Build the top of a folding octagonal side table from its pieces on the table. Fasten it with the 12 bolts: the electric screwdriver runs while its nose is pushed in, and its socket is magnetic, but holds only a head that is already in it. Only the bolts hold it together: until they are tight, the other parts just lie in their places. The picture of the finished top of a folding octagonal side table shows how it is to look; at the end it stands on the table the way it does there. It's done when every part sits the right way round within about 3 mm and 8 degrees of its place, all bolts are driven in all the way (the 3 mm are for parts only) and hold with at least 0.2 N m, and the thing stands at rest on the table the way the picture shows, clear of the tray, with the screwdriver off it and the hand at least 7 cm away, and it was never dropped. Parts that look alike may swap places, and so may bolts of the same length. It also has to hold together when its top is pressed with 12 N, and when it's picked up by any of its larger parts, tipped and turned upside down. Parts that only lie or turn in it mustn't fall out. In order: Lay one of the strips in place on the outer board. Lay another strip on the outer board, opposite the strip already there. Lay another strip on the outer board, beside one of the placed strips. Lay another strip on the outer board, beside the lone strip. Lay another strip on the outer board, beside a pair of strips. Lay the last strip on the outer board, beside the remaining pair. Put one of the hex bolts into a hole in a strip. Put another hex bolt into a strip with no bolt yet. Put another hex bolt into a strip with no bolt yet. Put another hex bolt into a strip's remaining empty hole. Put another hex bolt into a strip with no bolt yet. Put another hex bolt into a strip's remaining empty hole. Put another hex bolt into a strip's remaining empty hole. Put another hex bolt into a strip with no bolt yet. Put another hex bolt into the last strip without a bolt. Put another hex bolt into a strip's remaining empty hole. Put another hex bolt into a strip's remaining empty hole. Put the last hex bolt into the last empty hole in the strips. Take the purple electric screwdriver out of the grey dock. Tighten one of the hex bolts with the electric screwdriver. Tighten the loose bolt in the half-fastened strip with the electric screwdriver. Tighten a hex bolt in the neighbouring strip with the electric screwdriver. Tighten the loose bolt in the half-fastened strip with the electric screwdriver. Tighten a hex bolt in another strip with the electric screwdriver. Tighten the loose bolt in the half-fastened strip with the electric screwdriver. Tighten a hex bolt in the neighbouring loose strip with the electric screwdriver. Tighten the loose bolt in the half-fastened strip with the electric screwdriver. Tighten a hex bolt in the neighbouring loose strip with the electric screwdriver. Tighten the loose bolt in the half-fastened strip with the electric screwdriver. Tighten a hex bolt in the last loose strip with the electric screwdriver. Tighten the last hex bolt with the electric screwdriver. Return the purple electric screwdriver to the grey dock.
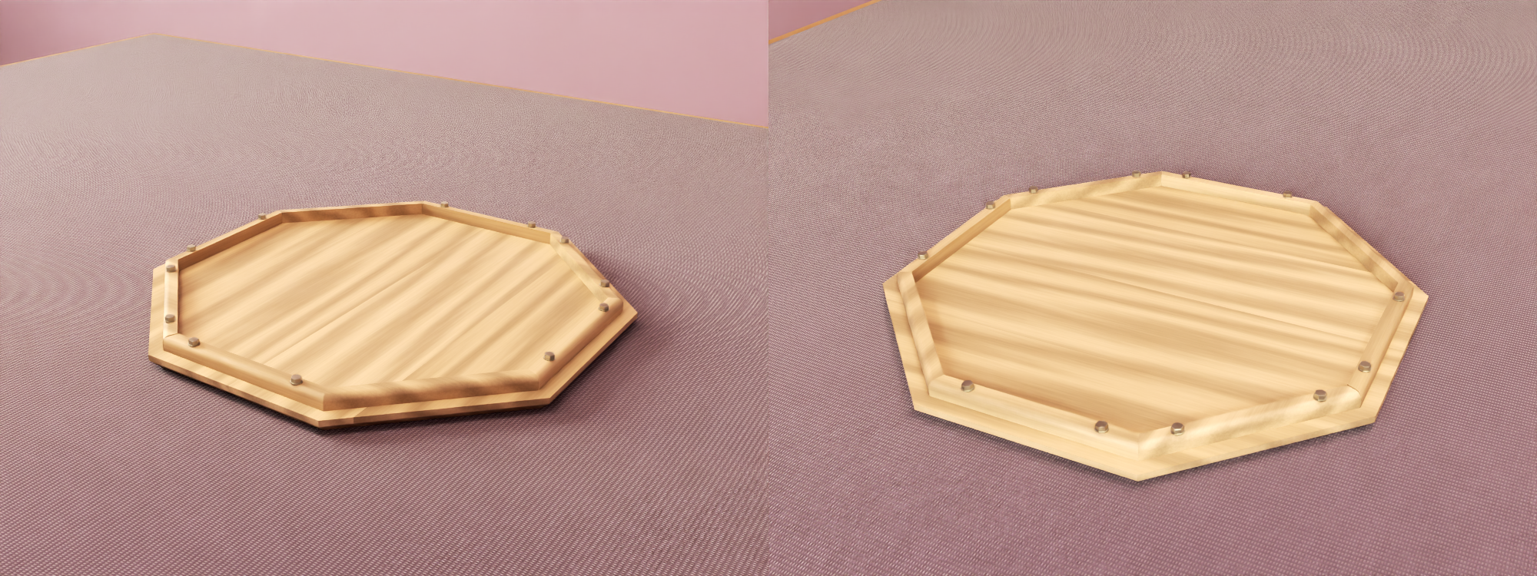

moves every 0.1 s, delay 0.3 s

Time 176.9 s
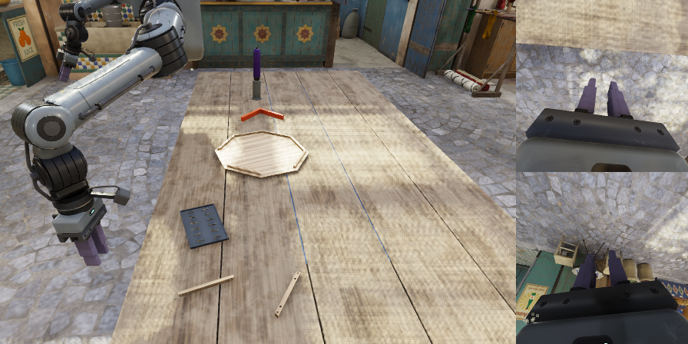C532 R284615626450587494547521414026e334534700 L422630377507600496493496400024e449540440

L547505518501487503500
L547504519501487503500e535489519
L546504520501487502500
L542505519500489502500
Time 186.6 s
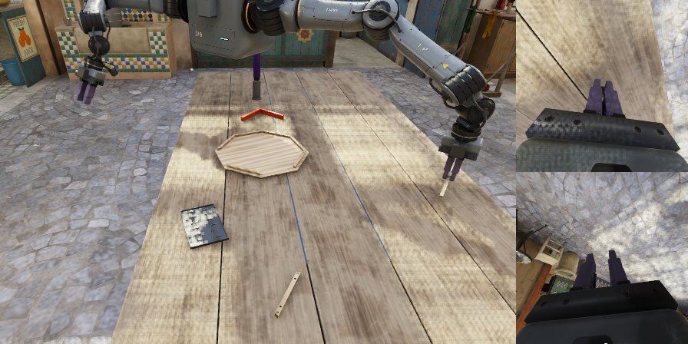C532 R338616556463587467587521455026e336533647 L648632463500600499580499440008e588534508

B486513529
B478520546
B474524554
B475523551
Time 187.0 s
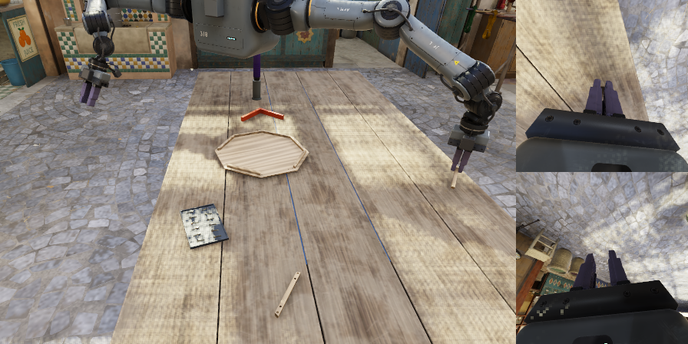C532 R343615549464586465589521461026e339533639 L658634474500600499584500445008e599534518

B481517538
B490509520
B495505511
B493510520
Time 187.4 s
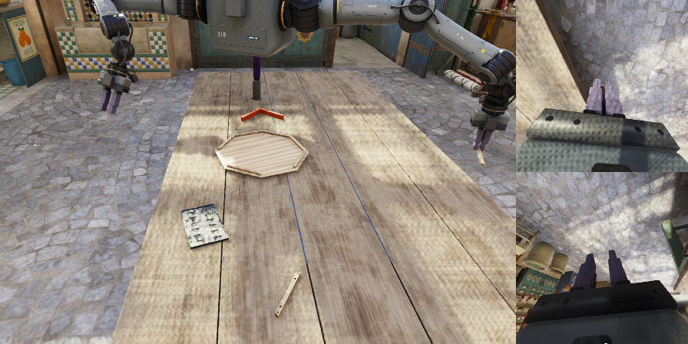C532 R370616532471587460595521475026e349533621 L693632508500600499591499459008e624534540

B486519537
B481526550
B479529553
B481526547
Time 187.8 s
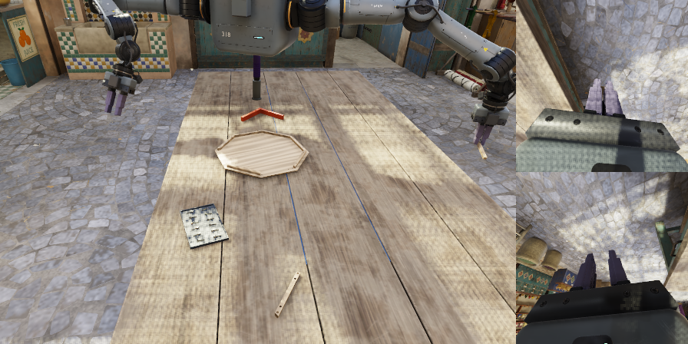C532 R377615526472586458596521481026e353533614 L701634521500600499593500464008e633534550

B487517532
B495507514
hold
hold
